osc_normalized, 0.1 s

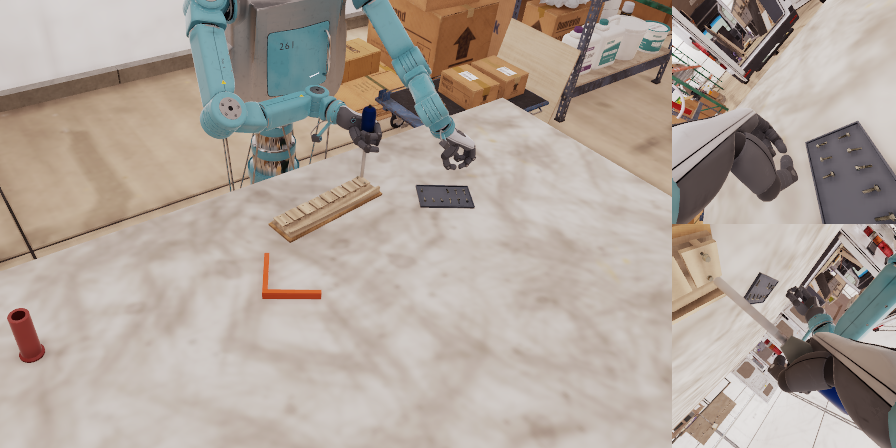R 504 -9 174, 94 -33 -5, 33 94 -5, 0, tips 37 63 103, 19 34 73, 6 33 72. L 569 245 53, 0 -1 -100, -21 -98 1, 0, tips 18 -36 106, 19 -58 108, 6 -44 74. Base. Camera 1548 -922 1060, -61 47 -64, 57 82 6

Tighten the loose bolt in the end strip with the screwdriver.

[-0.028, -0.008, -0.002, 0.010, -0.002, 0.002, 1.00, 0.000, 0.000, 0.000, 0.000, 0.000, 0.000, 0.000, 0.000, 0.000, 0.000, 0.000, 0.000, 0.000, 0.000, 0.000, 1.00, 0.000, 0.000, 0.000, 0.000, 0.000, 0.000, 0.000, 0.000, 0.000, 0.000, 0.000, 0.000]
